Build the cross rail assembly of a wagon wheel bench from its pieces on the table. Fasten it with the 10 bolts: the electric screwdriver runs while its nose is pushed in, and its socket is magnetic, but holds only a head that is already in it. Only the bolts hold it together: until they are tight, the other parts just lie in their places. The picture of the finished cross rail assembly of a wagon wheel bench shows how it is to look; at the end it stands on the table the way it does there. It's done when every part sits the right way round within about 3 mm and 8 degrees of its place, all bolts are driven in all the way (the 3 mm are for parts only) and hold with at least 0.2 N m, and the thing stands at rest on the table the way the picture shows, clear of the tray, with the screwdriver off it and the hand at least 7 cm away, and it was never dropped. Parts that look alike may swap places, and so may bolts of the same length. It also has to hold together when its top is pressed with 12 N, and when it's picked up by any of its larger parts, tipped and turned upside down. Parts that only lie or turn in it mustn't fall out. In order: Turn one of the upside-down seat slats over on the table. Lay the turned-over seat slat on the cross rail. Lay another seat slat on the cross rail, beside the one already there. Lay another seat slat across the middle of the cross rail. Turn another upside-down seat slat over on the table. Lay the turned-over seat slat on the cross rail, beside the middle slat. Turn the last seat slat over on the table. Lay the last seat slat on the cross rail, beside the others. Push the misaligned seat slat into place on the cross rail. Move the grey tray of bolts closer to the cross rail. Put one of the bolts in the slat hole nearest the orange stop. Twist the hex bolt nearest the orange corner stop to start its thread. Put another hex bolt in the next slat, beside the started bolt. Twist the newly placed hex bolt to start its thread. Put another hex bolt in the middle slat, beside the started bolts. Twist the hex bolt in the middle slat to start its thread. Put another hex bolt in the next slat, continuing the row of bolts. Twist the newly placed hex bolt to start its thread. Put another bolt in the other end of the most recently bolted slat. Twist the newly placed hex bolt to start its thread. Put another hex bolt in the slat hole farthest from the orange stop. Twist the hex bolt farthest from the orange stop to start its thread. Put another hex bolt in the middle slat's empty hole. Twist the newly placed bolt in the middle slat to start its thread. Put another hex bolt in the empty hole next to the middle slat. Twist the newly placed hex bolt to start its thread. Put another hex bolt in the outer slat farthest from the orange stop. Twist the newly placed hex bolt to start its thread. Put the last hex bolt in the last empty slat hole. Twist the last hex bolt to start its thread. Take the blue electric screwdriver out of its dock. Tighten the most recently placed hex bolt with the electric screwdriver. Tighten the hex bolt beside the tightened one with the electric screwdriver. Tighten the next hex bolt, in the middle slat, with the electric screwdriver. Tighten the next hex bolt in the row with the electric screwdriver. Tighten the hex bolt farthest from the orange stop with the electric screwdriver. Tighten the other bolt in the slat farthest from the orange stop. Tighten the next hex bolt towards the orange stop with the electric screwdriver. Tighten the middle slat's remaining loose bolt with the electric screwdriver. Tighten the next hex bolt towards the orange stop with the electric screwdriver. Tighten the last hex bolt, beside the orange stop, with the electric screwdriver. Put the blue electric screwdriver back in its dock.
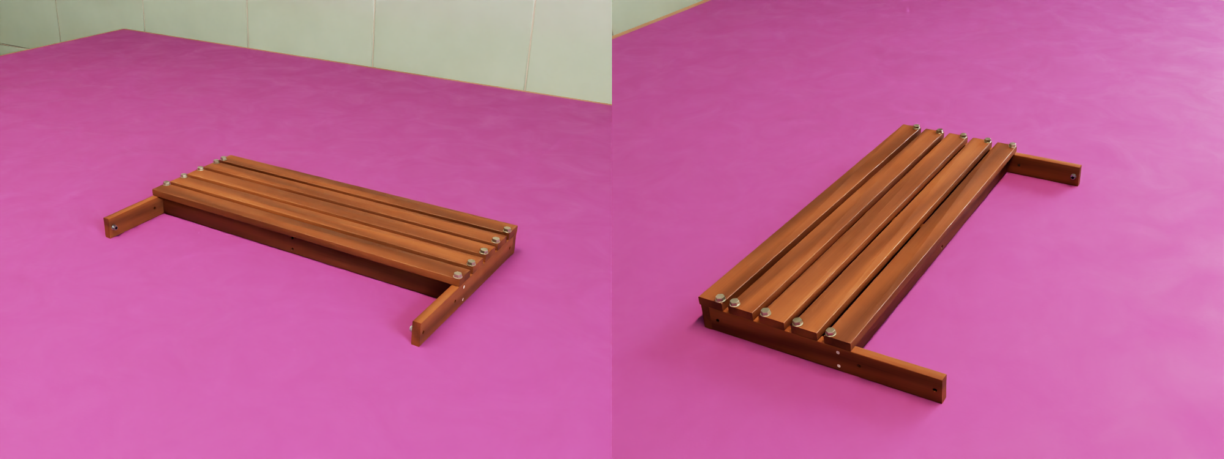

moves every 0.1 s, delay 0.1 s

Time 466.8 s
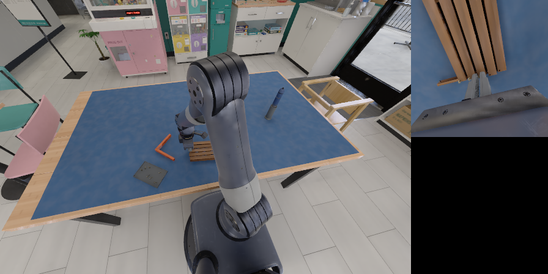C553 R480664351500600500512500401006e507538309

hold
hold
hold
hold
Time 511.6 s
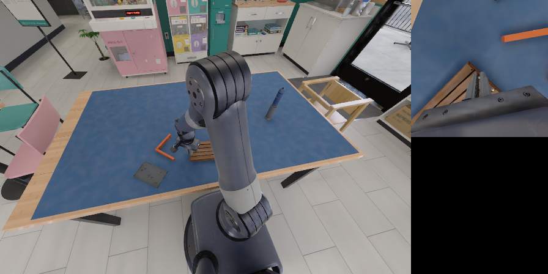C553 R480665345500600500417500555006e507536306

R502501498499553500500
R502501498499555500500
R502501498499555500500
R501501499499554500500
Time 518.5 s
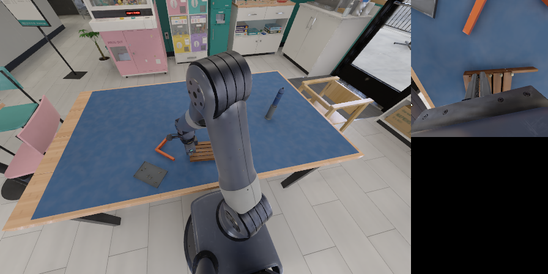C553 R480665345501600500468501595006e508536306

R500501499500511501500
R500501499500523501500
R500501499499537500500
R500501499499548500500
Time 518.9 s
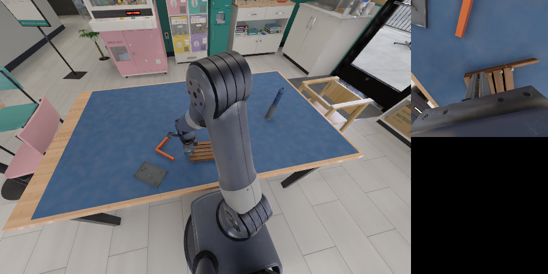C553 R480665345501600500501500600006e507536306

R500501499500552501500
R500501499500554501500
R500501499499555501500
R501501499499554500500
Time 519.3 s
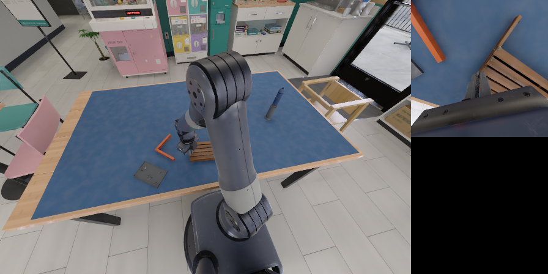C553 R480665345500600500572500569006e508536306

R501501500500555500500
R501501500500554500500
R501501500500554501500
R501501500500555501500
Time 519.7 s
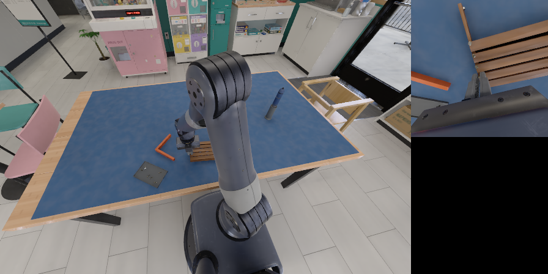C553 R480665345500600500600500494006e508536306

R501501499499554500500
R501501499499555500500
R501501499500555500500
R501501499500553500500
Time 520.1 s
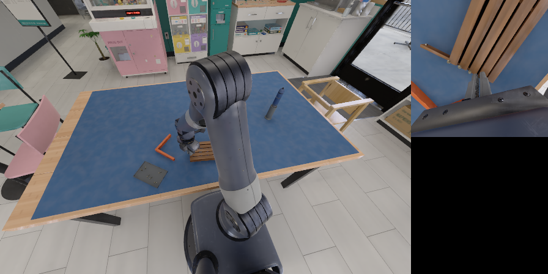C553 R480665345500600500564500423006e508536306

R501501499499545500500
R501501499499536500500
R501501499500522500500
R501501499500508500500
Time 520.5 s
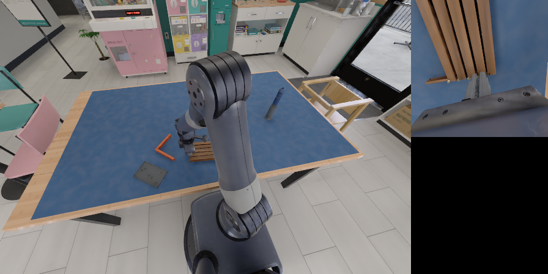C553 R480665345500600500517500401006e508536306

hold
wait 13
R501500499
R501498499
R501497499
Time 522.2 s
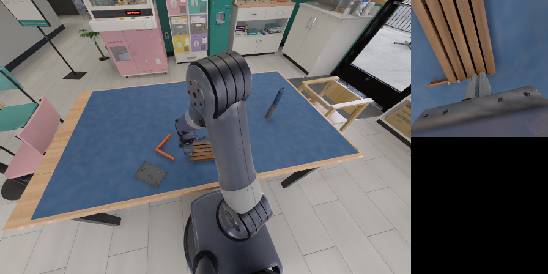C553 R480665345500600500515500401006e508536306

hold
hold
hold
hold
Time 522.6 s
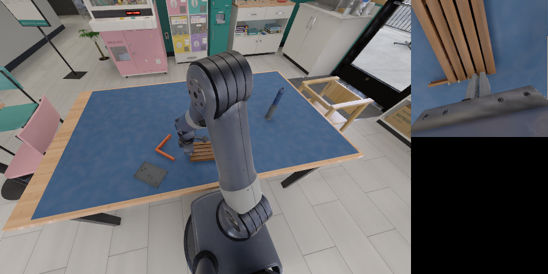C553 R480664345500600500515500401006e508536306

hold
hold
hold
hold
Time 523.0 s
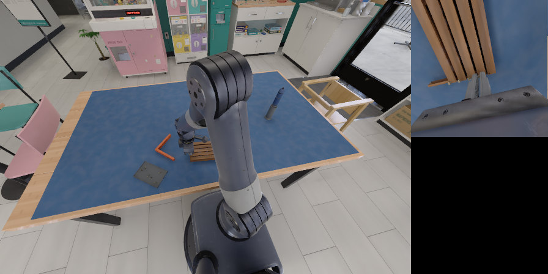C553 R480664345500600500515500401006e508536306

hold
hold
hold
hold
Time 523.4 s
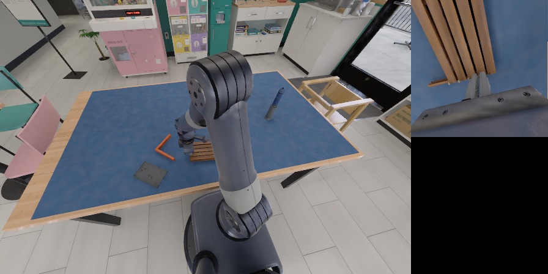C553 R480664345500600500515500401006e508536306

hold
hold
hold
hold
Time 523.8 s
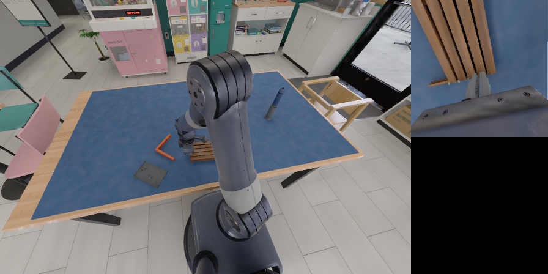C553 R480664345500600500515500401006e508536306

hold
hold
hold
hold
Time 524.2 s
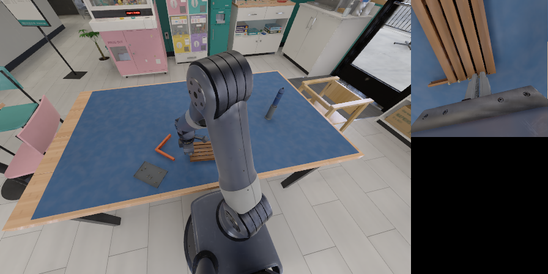C553 R480664345500600500515500401006e508536306

hold
hold
R501500500500506500500
R501501500500518500500
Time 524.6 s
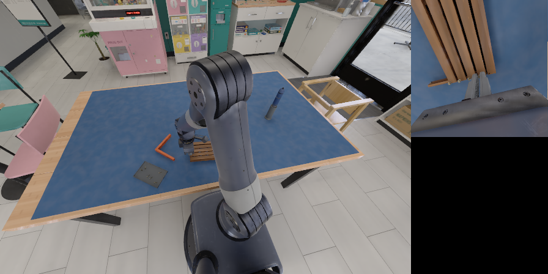C553 R480664345500600500514500401006e508536306

R501501500500532500500
R501500500500545500500
R501500499500547500500
R501500499500539500500
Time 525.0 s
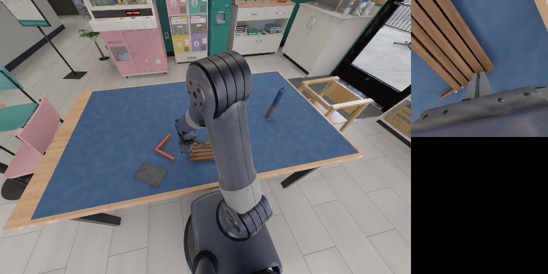C553 R480665345500600500461500408006e508536306

R501500499499526500515
R501500499499512500505
R501500500500503500500
hold
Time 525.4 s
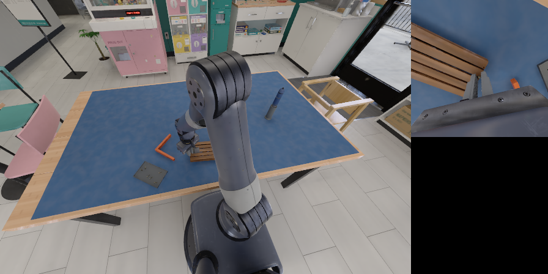C553 R480665345500600499434500425011e508536306

hold
hold
R500497499
R500493499
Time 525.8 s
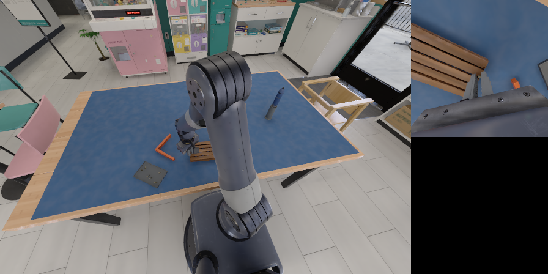C553 R480665345500600500434500425011e508536306

R501493500
hold
R501499500
hold
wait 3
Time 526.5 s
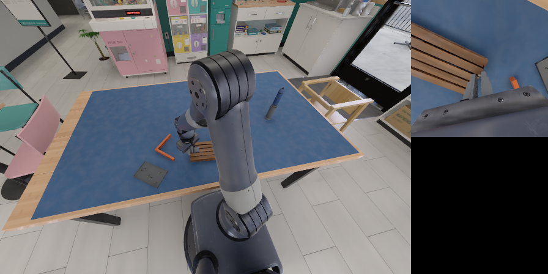C553 R480663345500600500434500425011e508535305

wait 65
R500499500500500500504
R498493498500499500500
R495484495500498500497
R491482492500486499500
R487488490500470497500
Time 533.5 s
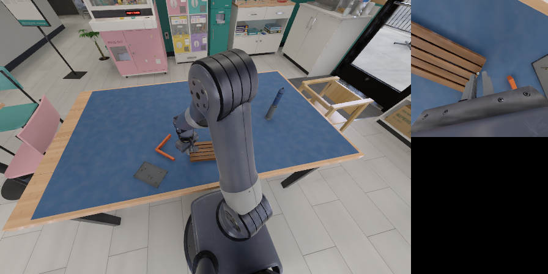C553 R479659344501600500437500422012e510533301

R486493490499460496500
R489496490497458494500
R490498491495457493500
R490499492494458493500
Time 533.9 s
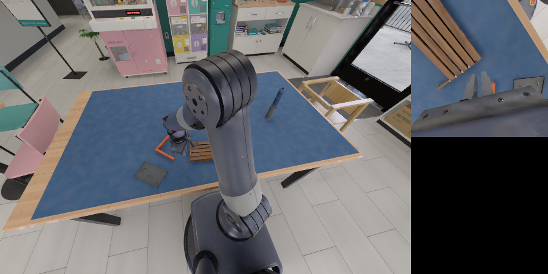C553 R473656339509600499492500400012e505534299

R490500491494458493500
R490501490493458493500
R490501491492458493500
R491501491492460493500
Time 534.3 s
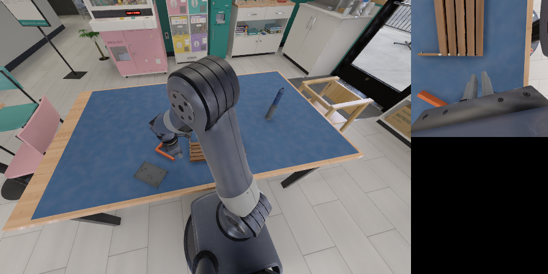C553 R468656336521598498553487416012e499537299

R491500491491459492500
R491500492490460491500
R490501492489459491500
R490501492488460491500
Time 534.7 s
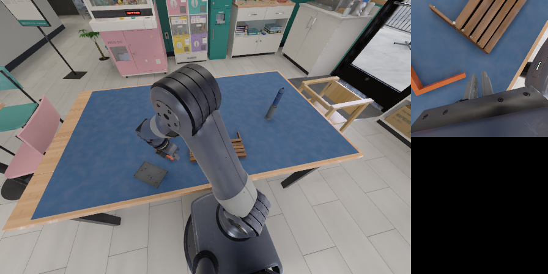C553 R464656332534594501589469465012e491540298

R491500492488462490500
R491500492487462490500
R491500492486462489500
R490500493486462488500
